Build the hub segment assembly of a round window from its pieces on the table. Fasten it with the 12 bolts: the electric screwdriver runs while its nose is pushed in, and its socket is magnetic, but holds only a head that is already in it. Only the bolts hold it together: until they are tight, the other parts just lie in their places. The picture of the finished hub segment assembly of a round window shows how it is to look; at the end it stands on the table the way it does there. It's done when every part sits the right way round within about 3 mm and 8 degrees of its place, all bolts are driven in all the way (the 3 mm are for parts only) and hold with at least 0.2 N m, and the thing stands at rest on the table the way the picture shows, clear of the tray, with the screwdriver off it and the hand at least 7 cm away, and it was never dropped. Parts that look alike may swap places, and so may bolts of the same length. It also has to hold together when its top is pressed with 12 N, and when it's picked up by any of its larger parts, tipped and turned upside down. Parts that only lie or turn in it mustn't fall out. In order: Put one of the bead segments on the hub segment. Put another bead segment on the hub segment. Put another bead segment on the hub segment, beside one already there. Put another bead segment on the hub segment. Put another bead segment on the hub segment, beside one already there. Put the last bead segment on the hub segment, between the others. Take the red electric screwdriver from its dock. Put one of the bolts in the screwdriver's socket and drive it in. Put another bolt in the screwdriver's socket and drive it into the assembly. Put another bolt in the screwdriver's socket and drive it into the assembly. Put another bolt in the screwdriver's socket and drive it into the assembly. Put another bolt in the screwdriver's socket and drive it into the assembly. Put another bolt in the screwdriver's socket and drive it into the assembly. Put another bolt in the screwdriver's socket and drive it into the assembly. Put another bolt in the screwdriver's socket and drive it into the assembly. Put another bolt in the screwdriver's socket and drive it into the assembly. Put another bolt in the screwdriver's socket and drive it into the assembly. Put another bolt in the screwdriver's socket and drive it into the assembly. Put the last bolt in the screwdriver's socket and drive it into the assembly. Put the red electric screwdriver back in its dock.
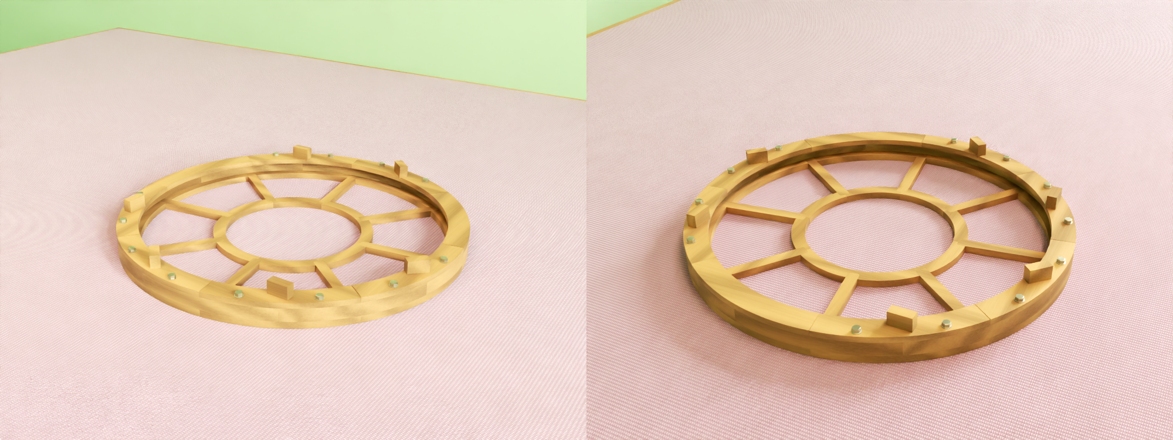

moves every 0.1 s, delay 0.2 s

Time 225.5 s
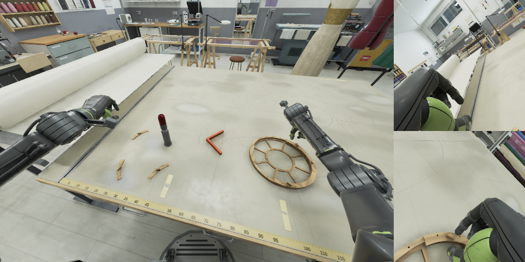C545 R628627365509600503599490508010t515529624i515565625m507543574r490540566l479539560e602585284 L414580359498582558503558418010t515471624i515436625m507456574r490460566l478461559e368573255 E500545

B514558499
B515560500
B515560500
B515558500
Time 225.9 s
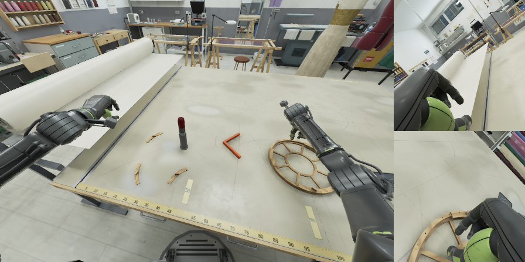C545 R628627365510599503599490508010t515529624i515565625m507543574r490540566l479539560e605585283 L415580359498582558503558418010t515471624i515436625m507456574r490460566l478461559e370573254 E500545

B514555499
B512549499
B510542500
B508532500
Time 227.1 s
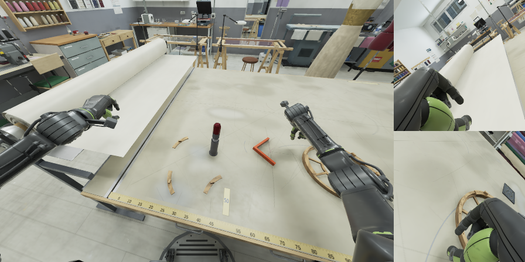C545 R628627365510599503599490508010t515529624i515565625m507543574r490540566l479539560e601585284 L415579359498582558503558418010t515471624i515436625m507456574r490460566l478461559e366573255 E500545

hold
hold
hold
hold
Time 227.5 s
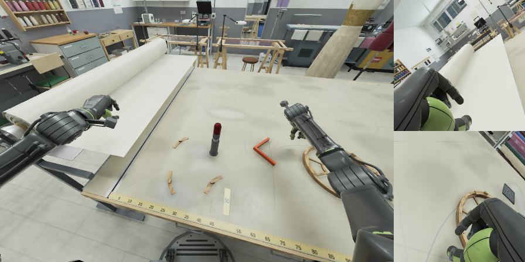C545 R629627365510599503599490508010t515529624i515565625m507543574r490540566l479539560e602585284 L415580359498582558503558418010t515471624i515436625m507456574r490460566l478461559e367573255 E500545

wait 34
R499497499t500499500i500501500
R493491500500497500500
R486483500500494500500
R477473501500490501500
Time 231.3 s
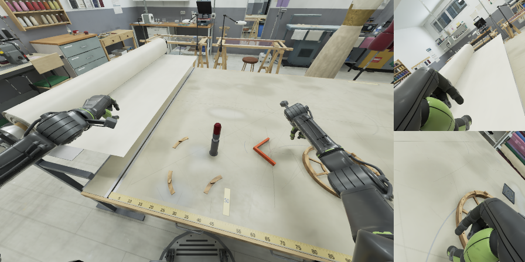C545 R628626365510599503599490508010t515529624i515565625m507543574r490540566l479539560e602585284 L415580359498582558503558418010t515471624i515436625m507456574r490460566l478461559e367573255 E500545

R470466502500487501500
R468464502500487501500
R468465501499487501500
R468466501499486500500
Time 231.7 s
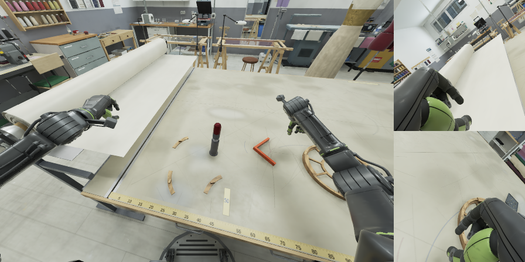C545 R619616366509600505597491522011t515528624i515565625m507543574r490540566l479539560e603583283 L415580359498582558503558418010t515471624i515436625m507456574r490460566l478461559e367573255 E500545

R467467502499486501500
R465470501499486501500e497490509
R464474500500486501500
R461479500500486501500
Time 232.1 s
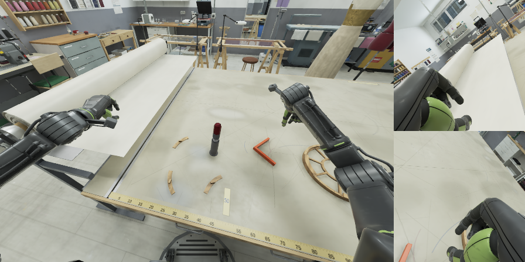C545 R604601367507600505590492542011t515528624i515565625m507543574r490540566l479539560e603580286 L415580359498582558503558418010t515471624i515436625m507456574r490460566l478461559e367573255 E500545

R459483502499486501500
R457488502499487501500
R455492502499487501500
R453495502499486500500e484499512
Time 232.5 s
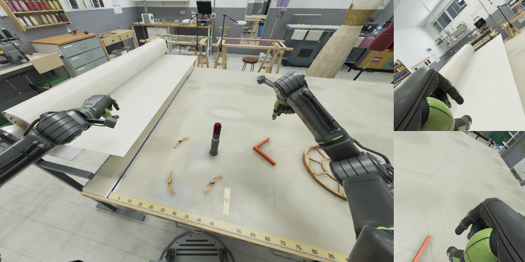C545 R587591368505600506580493560011t515528624i515565625m507543574r490540566l479539560e600577290 L415579359498582558503558418010t515471624i515436625m507456574r490460566l478461559e367573255 E500545

R451497502500486500500
R451498503500486501500
R452499503499486501500
R452500502499486501500
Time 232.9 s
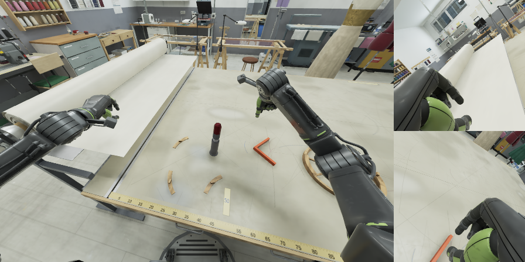C545 R566589370504600506565493576011t515528624i515565625m507543574r490540566l479539560e593577296 L415580359498582558503558418010t515471624i515436625m507456574r490460566l478461559e367573255 E500545

R452500502500487501500
R452499502500487501500e477496512
R453498502499486500500
R453498502500486500500
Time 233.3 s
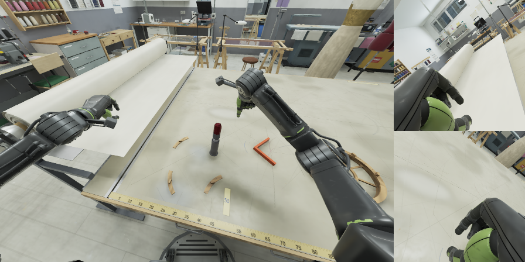C545 R544589372501600505548495588011t515528624i515565625m507543574r490540566l479539560e582578301 L415580359498582558503558418010t515471624i515436625m507456574r490460566l478461559e367573255 E500545

R454500502500487501500
R456504501499486501500
R459508501500486500500
R461514501500488500500
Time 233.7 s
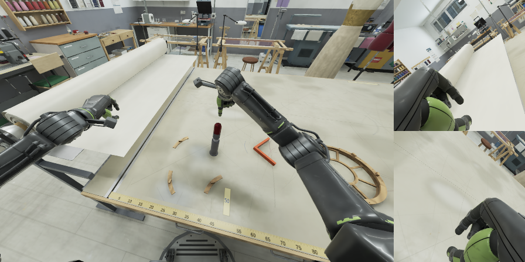C545 R523589373501600504529496596011t515528624i515565625m507543574r490540566l479539560e571576306 L415580359498582558503558418010t515471624i515436625m507456574r490460566l478461559e367573255 E500545

R463521501500489501500
R466526501500490501500
R468531500500490500500
R470534500500490500500e484510497
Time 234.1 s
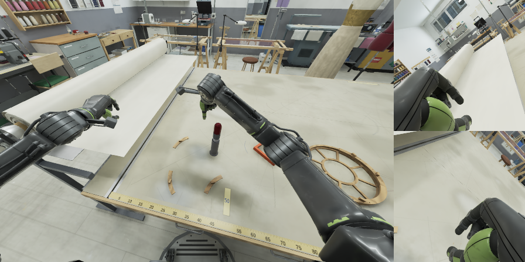C545 R505596374500600503510497599011t515528624i515565625m507543574r490540566l479539560e561578308 L415580359498582558503558418010t515471624i515436625m507456574r490460566l478461559e367573255 E500545

R472537500500491500500
R473536501500491501500
R472536500500490501500
R472536500500490500500
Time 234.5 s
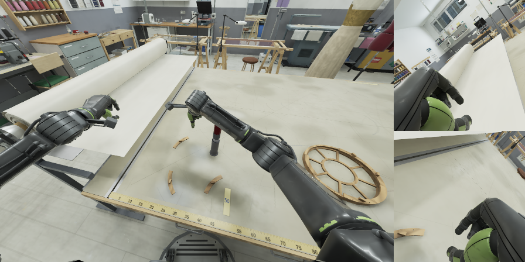C545 R489613375500600502493498600011t515528624i515565625m507543574r490540566l479539560e551584306 L415580359498582558503558418010t515471624i515436625m507456574r490460566l478461559e367573255 E500545

R473535501500491500500e480499499
R477529501500493501500e484492502
R484519501501495501500e487492502
R492509500
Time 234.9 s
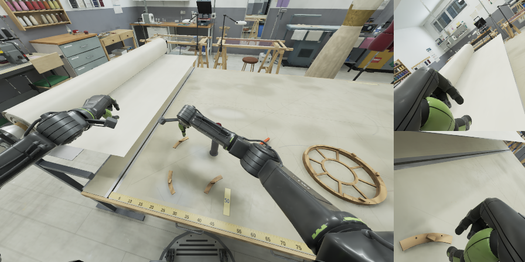C545 R478628376500600501480499598011t515528624i515565625m507543574r490540566l479539560e544586305 L415580359498582558503558418010t515471624i515436625m507456574r490460566l478461559e368573255 E500545

hold
hold
R502499500500500500500
hold
